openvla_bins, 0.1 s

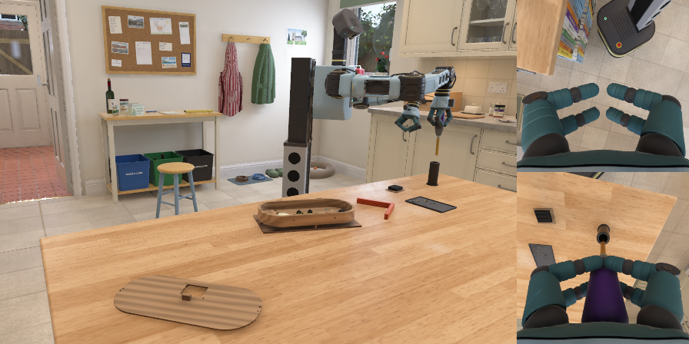R 760 -184 1692, -2 98 20, 76 -12 64, 0, tips 19 -8 108, 19 9 107, -19 16 108, -19 -14 108. L 760 -203 2069, -26 96 -1, -72 -19 67, 8, tips 19 12 109, 19 -12 109, -19 -12 109, -19 12 109. Base. Camera 1228, 2 -97 -25

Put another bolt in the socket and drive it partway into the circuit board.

128 127 128 128 128 128 0 128 128 128 128 128 128 128 128 128 128 128 128 128 128 128 128 128 128 18 128 128 128 128 128 128 128 128 128 128 128 128 128 128 128
